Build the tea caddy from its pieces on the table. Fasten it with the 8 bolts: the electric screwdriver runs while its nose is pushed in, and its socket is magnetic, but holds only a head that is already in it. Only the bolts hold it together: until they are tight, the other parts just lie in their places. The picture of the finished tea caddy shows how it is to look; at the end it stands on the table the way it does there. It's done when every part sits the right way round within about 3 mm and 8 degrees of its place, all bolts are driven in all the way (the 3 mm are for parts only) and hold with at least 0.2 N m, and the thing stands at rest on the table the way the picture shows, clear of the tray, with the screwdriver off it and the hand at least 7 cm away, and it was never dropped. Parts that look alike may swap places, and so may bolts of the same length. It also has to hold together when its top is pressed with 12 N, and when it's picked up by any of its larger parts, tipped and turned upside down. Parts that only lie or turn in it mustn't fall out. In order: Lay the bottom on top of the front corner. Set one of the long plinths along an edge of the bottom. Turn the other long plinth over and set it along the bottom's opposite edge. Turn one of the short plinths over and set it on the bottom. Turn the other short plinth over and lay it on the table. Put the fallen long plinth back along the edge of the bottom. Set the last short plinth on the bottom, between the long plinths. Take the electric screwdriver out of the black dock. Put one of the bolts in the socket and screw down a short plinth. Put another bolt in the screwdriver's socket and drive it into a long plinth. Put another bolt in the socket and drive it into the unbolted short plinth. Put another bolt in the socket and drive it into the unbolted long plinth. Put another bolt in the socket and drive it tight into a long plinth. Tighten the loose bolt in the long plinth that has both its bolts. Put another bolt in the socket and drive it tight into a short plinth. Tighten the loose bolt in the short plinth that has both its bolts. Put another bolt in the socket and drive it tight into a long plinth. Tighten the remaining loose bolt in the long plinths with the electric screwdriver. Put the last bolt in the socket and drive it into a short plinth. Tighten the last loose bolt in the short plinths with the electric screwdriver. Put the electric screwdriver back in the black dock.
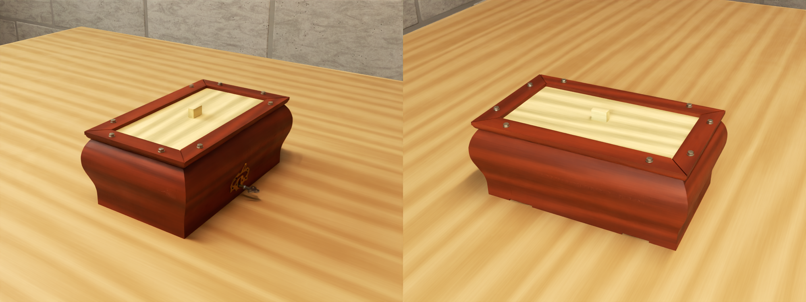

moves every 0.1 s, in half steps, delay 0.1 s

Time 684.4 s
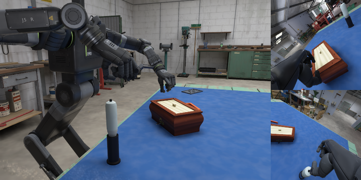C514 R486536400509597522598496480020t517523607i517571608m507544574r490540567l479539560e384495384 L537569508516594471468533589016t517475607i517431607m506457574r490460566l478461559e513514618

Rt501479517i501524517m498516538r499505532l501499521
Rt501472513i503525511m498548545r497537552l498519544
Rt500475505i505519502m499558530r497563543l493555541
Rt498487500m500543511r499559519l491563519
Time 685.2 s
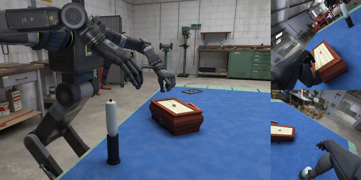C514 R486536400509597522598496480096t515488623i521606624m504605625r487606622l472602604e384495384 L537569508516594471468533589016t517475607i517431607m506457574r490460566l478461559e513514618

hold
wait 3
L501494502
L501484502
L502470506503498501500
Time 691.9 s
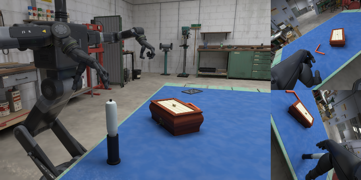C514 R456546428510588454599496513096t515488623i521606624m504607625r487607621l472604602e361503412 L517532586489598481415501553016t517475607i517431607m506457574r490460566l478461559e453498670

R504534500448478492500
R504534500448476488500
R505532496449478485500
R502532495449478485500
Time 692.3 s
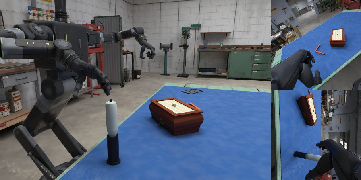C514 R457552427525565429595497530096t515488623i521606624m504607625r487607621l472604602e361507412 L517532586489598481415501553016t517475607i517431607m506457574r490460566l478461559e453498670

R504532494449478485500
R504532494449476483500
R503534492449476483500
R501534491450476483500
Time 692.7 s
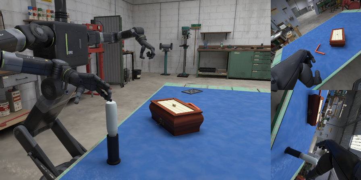C514 R459557426543534416589500546096t515488623i521606624m504607625r487607621l472604602e360512413 L517532586489598481415501552016t517475607i517431607m506457574r490460566l478461559e453498670

R502534489450476483500
R507536485458478484500
R513536478465484488500
R520534469477490492500
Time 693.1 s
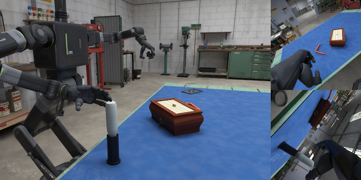C514 R460563423557503418582507558096t515488623i521606624m504607625r487607621l472604602e360517414 L517532586489598481415501552016t517475607i517431607m506457574r490460566l478461559e453498670

R524530463
R523526465497498499500
R519518476
R509508486
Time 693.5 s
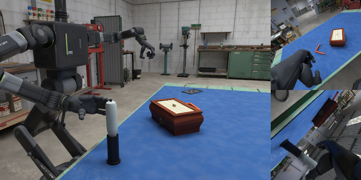C514 R465568417559498419580508559096t515488623i521606624m504607625r487607621l472604602e362521414 L517532586489598481415501552016t517475607i517431607m506457574r490460566l478461559e453498670

R504502494
hold
hold
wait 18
R504500494
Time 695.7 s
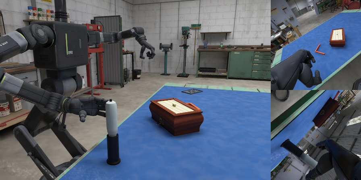C514 R465569416559498419580508559096t515488623i521606624m504607625r487607621l472604602e362521414 L517532586489598481415501552016t517475607i517431607m506457574r490460566l478461559e453498670

R509500484
R519498471
R530496456
R538494447e516494496
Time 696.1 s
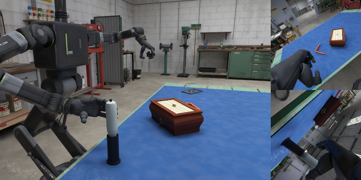C514 R468569411559498419580508559096t515488623i521606624m504607625r487607621l472604602e363521414 L517532586489598481415501552016t517475607i517431607m506457574r490460566l478461559e453498670

R541492439
R541494439
R538498443
R538498447
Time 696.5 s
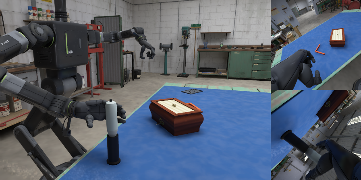C514 R477568399559498419580508559096t515488623i521606624m504607625r487607621l472604602e367522414 L517532586489598481415501552016t517475607i517431607m506457574r490460566l478461559e453497670

R535496452
R529496459
R519500467
R514500475
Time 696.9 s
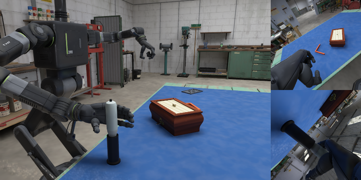C514 R483567390559498419580508559096t515488623i521606624m504607625r487607621l472604602e370524414 L517532586489598481415501552016t517475607i517431607m506457574r490460566l478461559e453497670

R509498486
R506498493
hold
hold
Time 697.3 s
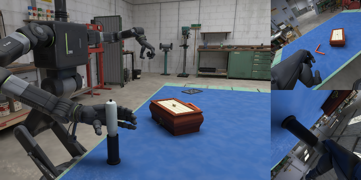C514 R484567388559498419580508559096t515488623i521606624m504607625r487607621l472604602e371524414 L517532586489598481415501552016t517475607i517431607m506457574r490460566l478461559e453497670

Ri500499500
hold
hold
Ri500501500
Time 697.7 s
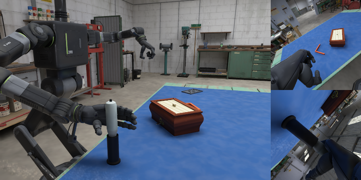C514 R484567388559498419580508559096t515488623i521605624m504607625r487607621l472604602e371524414 L517532586489598481415501552016t517475607i517431607m506457574r490460566l478461559e453497670

hold
R499500498
R499498496
R495500493
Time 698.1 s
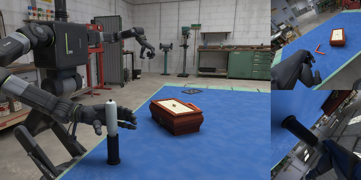C514 R484567388559498419580508559096t515488623i521606624m504607625r487607621l472604602e371524414 L517532586489598481415501552016t517475607i517431607m506457574r490460566l478461559e453497670

R493500492
R493500492
R501500502
Ri500498501
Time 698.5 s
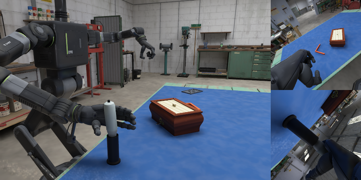C514 R483567388559498419581507559096t515488623i521607624m504607625r487607621l472604602e371524414 L517532586489598481415501552016t517475607i517431607m506457574r490460566l478461559e453497670

hold
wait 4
R499500498
Rt500507502i500498501m500497500r500497500l500499501
Rt500510502m500495500r500495500l500497502
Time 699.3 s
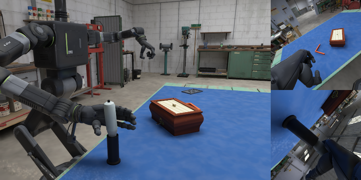C514 R483567388559498419581508559096t515488623i521605624m504607625r487607621l472604602e371524414 L517532586489598481415501553016t517475607i517431607m506457574r490460566l478461559e453497670

Ri500501500r500495500
Rt500505500m500495500r500495500l500497501
Rt500503500m500495500r500495500l500496502
Rt500503500m500495500r500495500l500495502
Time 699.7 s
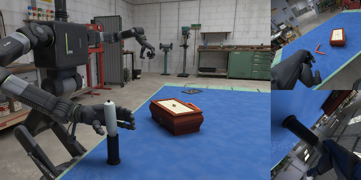C514 R483567388559498419581507559090t515498625i521606624m504600625r488600621l472599605e371524414 L517532586489598481415501552016t517475607i517431607m506457574r490460566l478461559e453497670

R500500500t500503500m500495500r500495500l500495502
Rt500503500m500495500r500495500l500495502
Rt500503500m500495500r500494500l499499500
Rt500503500i500499500m500495500r500495500
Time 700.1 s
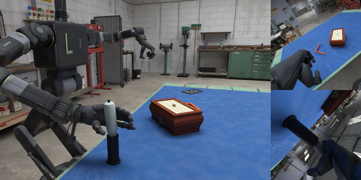C514 R483567388559498419581508559084t515501625i521606624m504594625r488593621l473590609e371524414 L517532586489598481415501552016t517475607i517431607m506457574r490460566l478461559e453497670

Rt500503500m500495500r500495500
Rt500503500m500495500r500495500l500503499
R499500498500498500500t500503500m500495500r500495500
Rt500503500m500495500r500495500
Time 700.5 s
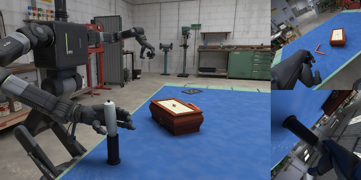C514 R483568388559498419581508559076t515505625i521605624m504587625r488587621l473590609e371524414 L517532586489598481415501552016t517475607i517431607m506457574r490460566l478461559e453497670

Rt500503500m500495500r500495500
R500498500t500503500m500495500r500495500
Rt500503500m500495500r500495500
Rt500503500m500495500r500495500
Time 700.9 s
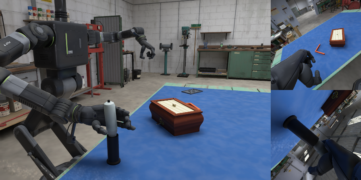C514 R483568388560498420580508559070t515508625i521605624m504581625r488580621l473591608e371524414 L517532586489598481415501552016t517475607i517431607m506457574r490460566l478461559e453497670

Rt500503500m500495500r500495500
Rt500503500m500495500r500495500
Rt500503500m500495500r500495500
Rt500503500m500495500r500495500
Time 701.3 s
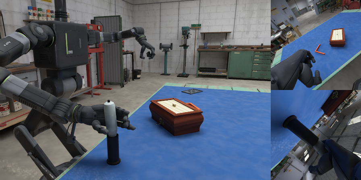C514 R483567388560498420580508559063t515512625i521605624m504575625r488574621l473591608e371524414 L517532586489598481415501552016t517475607i517431607m506457574r490460566l478461559e453497670

Rt500503500m500495500r500495500
Rt500503500m499495500r500495500
Rt500503500m499495500r500495500
Rt500503500m500495500r500495500
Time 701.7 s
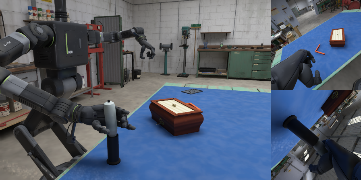C514 R483567388560498420580508559057t515515625i521605624m504568625r488568621l473591608e371524414 L517532586489598481415501552016t517475607i517431607m506457574r490460566l478461559e453497670

Rt500503500m500495500r500495500
Rt500503500m500495500r500495500
Rt500504500m500495500r500495500
Rt500504500m500494500r500495500
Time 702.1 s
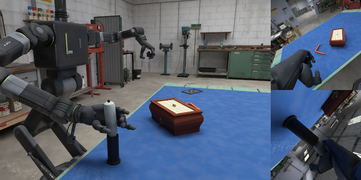C514 R483567388560498420580508559050t515519625i521605624m504562626r488561621l473591608e371524414 L517532586489598481415501552016t517475607i517431607m506457574r490460566l478461559e453497670

Rt500504500m500494500r500495500
Rt500504500m500494500r500495500
Rt500504500m500494500r500495500
Rt500505500m500495500r500495500
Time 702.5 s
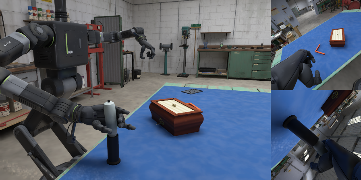C514 R483567388560498420580508559041t515524625i521605624m504555626r488555622l473591608e371524414 L517532586489598481415501552016t517475607i517431607m506457574r490460566l478461559e453497670

Rt500505499m500500499r500501500
Rt500505499
Rt500504500
hold
